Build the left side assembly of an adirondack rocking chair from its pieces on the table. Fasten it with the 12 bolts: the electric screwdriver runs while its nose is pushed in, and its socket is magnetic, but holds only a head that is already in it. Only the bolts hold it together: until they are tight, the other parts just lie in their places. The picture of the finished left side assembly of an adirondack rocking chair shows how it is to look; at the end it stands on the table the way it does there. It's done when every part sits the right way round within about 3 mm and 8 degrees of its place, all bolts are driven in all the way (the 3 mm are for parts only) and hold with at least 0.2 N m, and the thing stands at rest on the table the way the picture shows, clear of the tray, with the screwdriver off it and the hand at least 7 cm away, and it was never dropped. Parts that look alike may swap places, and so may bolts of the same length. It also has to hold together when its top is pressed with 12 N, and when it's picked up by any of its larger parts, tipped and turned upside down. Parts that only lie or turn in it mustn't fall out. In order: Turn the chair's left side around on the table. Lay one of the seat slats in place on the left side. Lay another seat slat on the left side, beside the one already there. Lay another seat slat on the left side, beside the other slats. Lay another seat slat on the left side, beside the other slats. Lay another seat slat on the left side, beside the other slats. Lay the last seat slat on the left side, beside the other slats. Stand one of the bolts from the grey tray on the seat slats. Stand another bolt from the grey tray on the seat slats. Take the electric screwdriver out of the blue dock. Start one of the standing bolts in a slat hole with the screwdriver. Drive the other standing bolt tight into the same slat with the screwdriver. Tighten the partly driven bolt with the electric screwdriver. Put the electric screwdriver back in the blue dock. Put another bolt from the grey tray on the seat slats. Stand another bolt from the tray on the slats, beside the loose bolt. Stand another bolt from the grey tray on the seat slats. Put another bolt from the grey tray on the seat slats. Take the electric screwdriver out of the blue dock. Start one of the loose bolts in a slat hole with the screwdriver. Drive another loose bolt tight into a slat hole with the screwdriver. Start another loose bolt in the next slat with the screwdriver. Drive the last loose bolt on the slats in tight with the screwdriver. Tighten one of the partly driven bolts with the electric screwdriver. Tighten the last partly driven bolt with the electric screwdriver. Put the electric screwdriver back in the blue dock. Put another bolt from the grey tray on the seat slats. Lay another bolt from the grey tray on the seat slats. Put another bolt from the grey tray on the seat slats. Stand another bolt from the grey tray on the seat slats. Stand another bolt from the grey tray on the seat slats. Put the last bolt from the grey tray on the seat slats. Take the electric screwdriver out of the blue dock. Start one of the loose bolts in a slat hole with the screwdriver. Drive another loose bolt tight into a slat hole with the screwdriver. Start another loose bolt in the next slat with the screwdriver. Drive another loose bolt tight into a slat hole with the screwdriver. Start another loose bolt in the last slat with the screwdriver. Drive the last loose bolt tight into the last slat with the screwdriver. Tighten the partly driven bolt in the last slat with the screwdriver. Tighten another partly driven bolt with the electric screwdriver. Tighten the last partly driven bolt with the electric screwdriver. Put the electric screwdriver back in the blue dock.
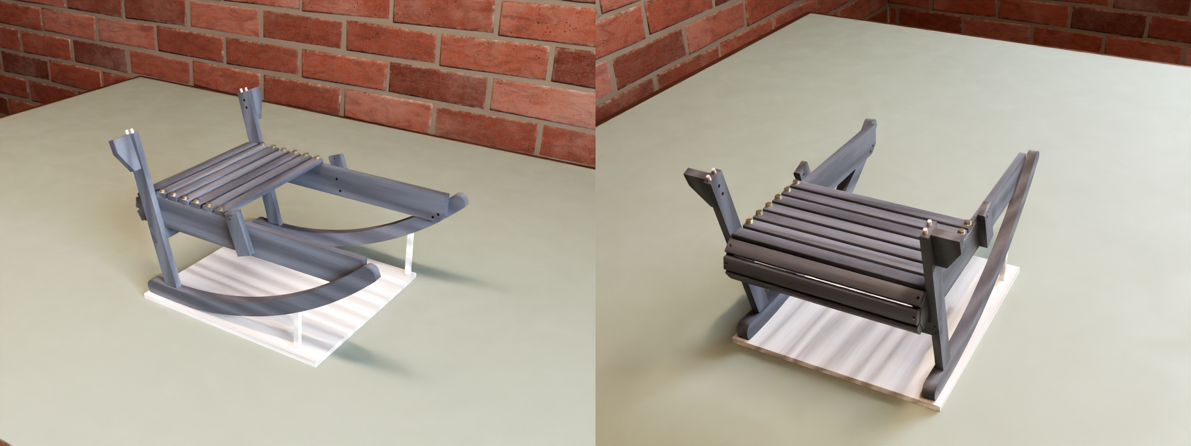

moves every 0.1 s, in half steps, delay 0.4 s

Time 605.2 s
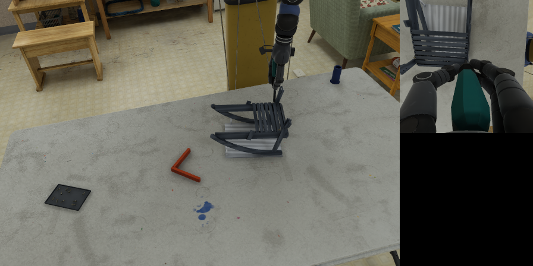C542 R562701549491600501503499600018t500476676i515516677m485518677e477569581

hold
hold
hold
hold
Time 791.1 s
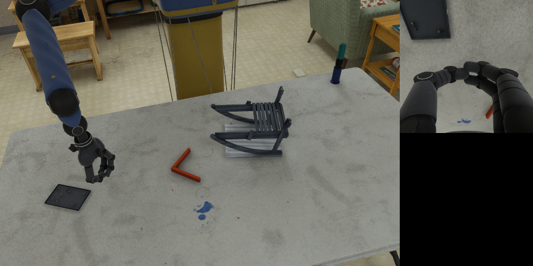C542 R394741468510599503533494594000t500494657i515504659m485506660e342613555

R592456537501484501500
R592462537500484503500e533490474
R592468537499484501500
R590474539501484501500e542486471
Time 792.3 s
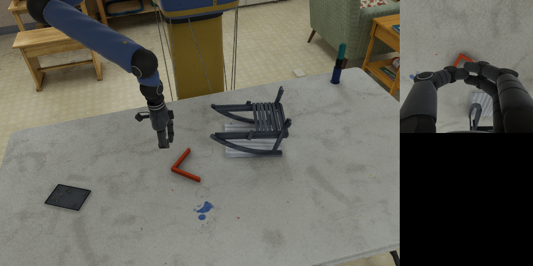C542 R455724490506600504499496600000t500494657i515504659m485506660e361605541

R597492543499484501500
R599492541497486500500e579504478
R597496540497486500500
R596496538499484501500
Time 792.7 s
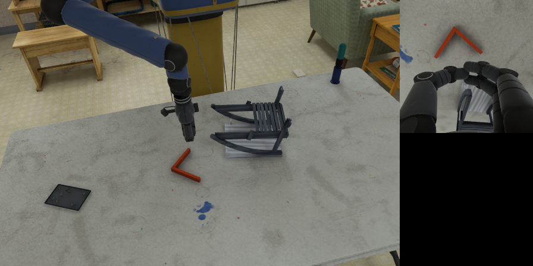C542 R474724497505600504488497599000t500494657i515504659m485506660e377602533

R599500541499484501500e593496480
R600500542497484500500e600472482
R599500544497484500500
R599496541497486500500
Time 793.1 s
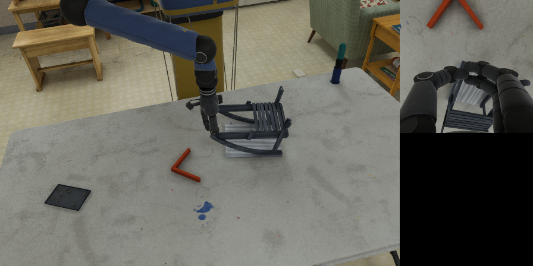C542 R498723506503600503476498597000t500494657i515504659m485506660e394602527

R595498543500486500500e593506497
R594492540499484499500
R594494540497484500500
R597496545497484500500
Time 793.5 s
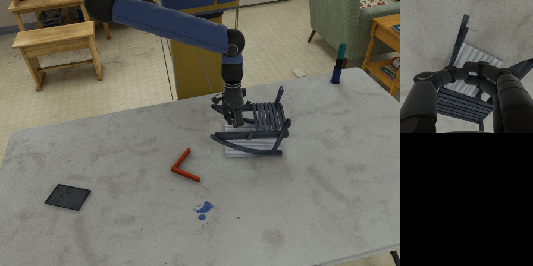C542 R520724515502600502464499593000t500494657i515504659m485506660e416599523

R597496543497484500500
R590496539497486500500
R577496532497488500500
R563494527497490500500e565496515
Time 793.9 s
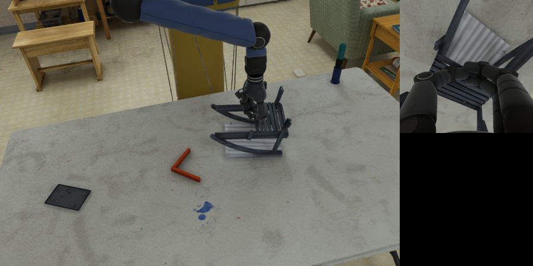C542 R541723523501600501453500588000t500494657i515504659m485506660e437600523

R544496520499494499500
R530498512499496499500
R514500508
hold
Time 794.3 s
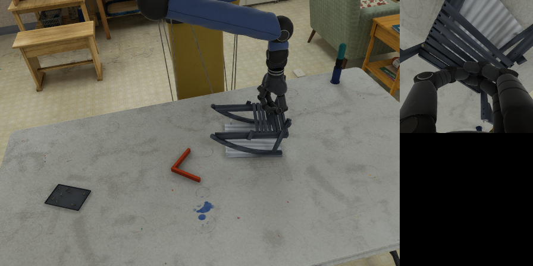C542 R559723530501600500444501583000t500494657i515504659m485506660e456600526

R503498503
hold
hold
hold
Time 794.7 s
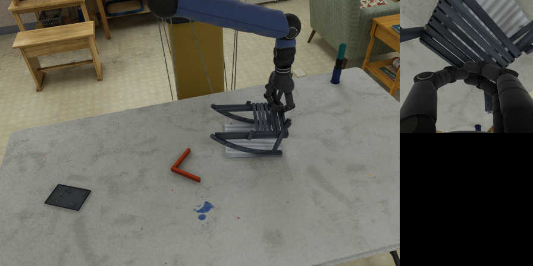C542 R565723532501600499442502582000t500494657i515504659m485506660e463600527

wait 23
R500500503
R500502503500500503500
R501506501
R503510503499498501500
R503512503
R502510504
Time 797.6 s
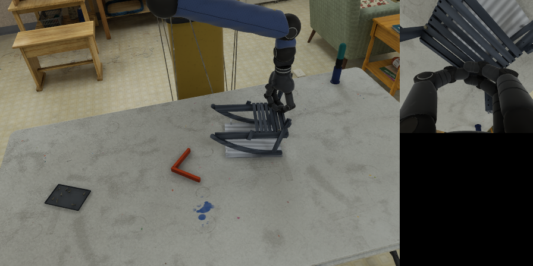C542 R565723532501600499442502582000t500494657i515504659m485506660e463600527

R500506503
hold
R501500501
hold
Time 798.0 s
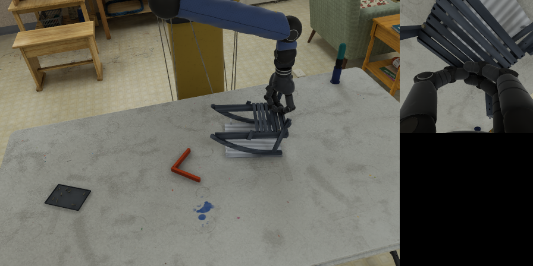C542 R565725532500600499442501581000t500494657i515504659m485506660e465601528

hold
hold
hold
hold
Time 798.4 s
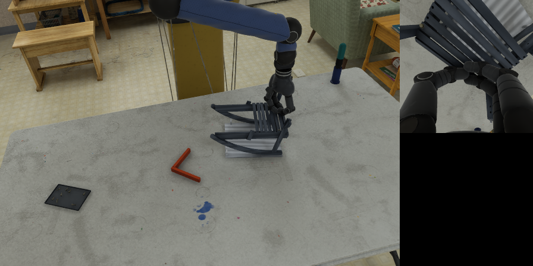C542 R565727532500600499442501581000t500494657i515504659m485506660e465602528

hold
hold
R500498503
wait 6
Rt500501500i500501500m500499499
Rt500500501
Ri500501501m500499500
hold
Rt500499500i500502501m500501500
Rt500495500i500505500m500504500
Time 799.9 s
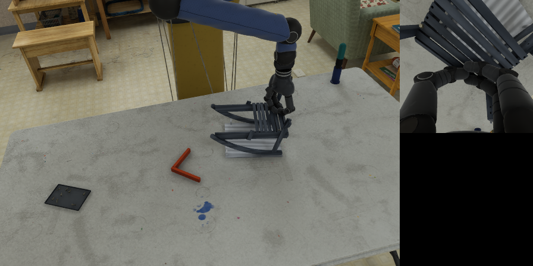C542 R565727532500600499442501581000t500494657i515504659m485506660e465602528

Rt500492500i500508500m500507500
hold
hold
hold
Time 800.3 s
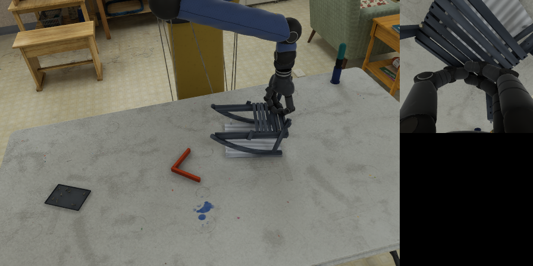C542 R565727532500600499442501581000t500493658i515505660m485506660e465602528

hold
Rm500501500
R500496503
R500492503t500498500i500502500m500503500
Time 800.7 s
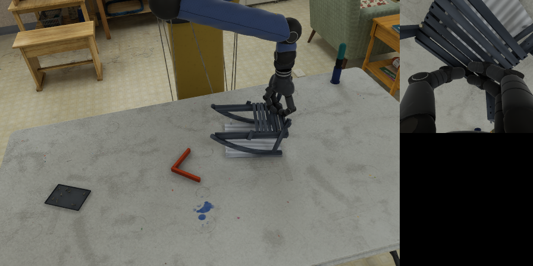C542 R565727532500600499442501581004t500486658i515513660m485512660e465602528

R501486501t500492500i500509500m500508500
R504482501i500508500
R504476501e506482500
R501474501e507470498
R501478501e507468498
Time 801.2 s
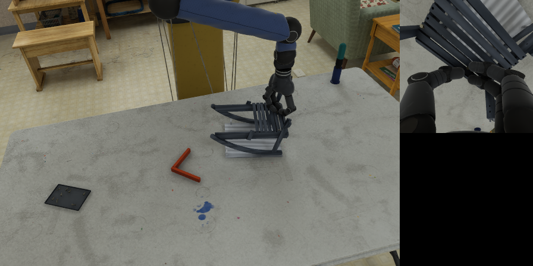C542 R565726532500600499442501581008t500484658i515514660m485515660e465602528

R500486503e507474501
hold
R501496501
hold
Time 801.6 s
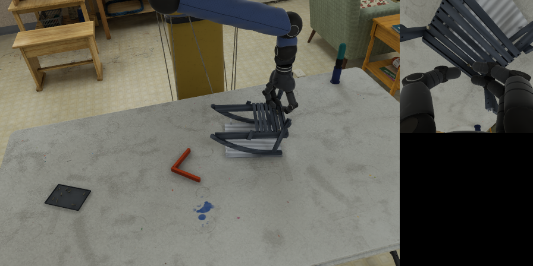C542 R565721532500600498442501581021t500477658i515521660m485521660e465597528

hold
hold
hold
hold
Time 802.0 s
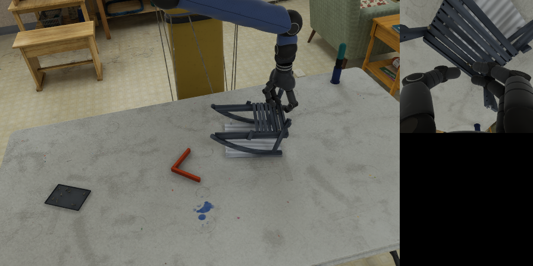C542 R565720532500600499441501581022t500477658i515521660m485521660e466593528

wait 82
R499498501
R490498499
R479498496
R462496491500498500500
R446496485
R429496477503496500500
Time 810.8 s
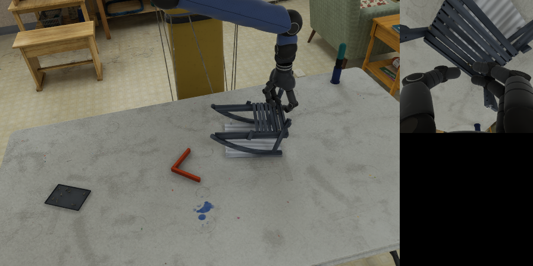C542 R565720532500600499442501581022t500477658i515521660m485521660e466593528

R416498473503494500500e422490484
R407498470503494500500
R404498467503496500500
R406498466503496500500
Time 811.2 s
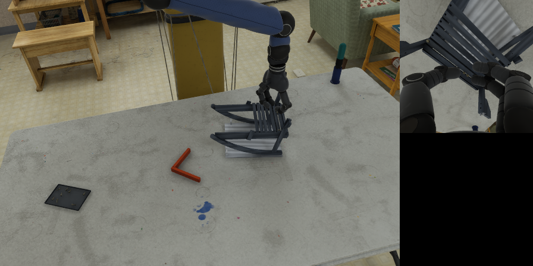C542 R559720530500600498441501581022t500477658i515521660m485521660e458592525

R407500467501494501500
R406498469501494501500e416488498
R403498469501494501500
R400498469503494500500
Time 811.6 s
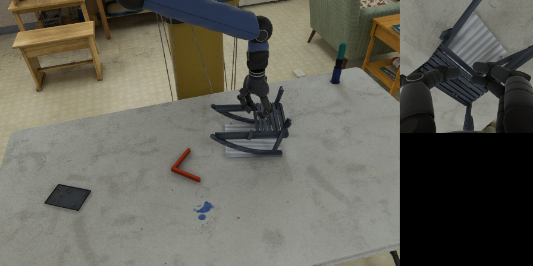C542 R537720523501600500438500578022t500477658i515521660m485521660e438590523

R403496466503496500500
R401498467504496501500e421488511
R401496467501494501500t500496500i500504500m500504500
R403496466501494501500
